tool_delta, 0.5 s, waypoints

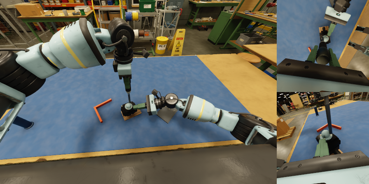R -17 483 286, -95 30 -2, -2 0 100, 0. L -52 309 317, 0 100 0, 8 0 -100, 35. Base. Head -4 50. Camera 1342, 0 77 64, 100 0 0

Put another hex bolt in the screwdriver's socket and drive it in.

R494499501500498500500 L500499506500500500465 B500500500
